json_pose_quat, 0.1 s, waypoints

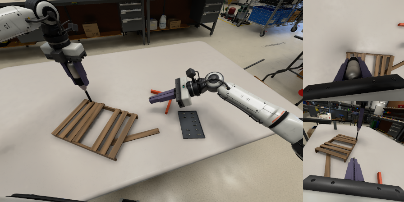R 524 46 96, 0 88 -48, 100 0 0, 2. L 540 367 159, 1 1 -100, -1 -100 -1, 36. Base. Head 6 48. Camera 149 8 509, 66 7 -74, 11 -99 0
{"right": {"position": [0.524, 0.046, 0.096], "rotation": [0.362, -0.607, -0.608, -0.363], "gripper": 0.002}, "left": {"position": [0.540, 0.367, 0.159], "rotation": [0.004, -1.000, 0.004, -0.006], "gripper": 0.036}, "base": [0.000, 0.000, 0.000], "head": [0.111, 0.838]}

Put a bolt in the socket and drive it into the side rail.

{"right": {"rotation": [0.362, -0.607, -0.609, -0.360], "gripper": 0.000}, "left": {"position": [0.540, 0.368, 0.159], "rotation": [-0.008, -1.000, 0.003, -0.011], "gripper": 0.000}}
